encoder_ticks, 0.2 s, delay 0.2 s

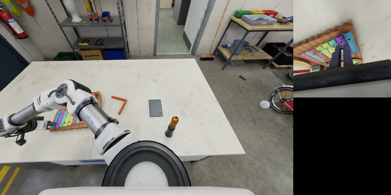R joints -41 93 -116 69 -103 78 -62, 531 585 63, 46 -2 -89, 6 100 0, 8. Torso joints 670. Base. Head 0 52. Camera 245 0 694, 62 0 -79, 0 -100 0
1584,3106,732,2835,873,2939,1340,8,670,0,0,2048,2048,2639

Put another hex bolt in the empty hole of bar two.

1584,3097,726,2832,867,2932,1342,15,670,0,0,2048,2047,2639
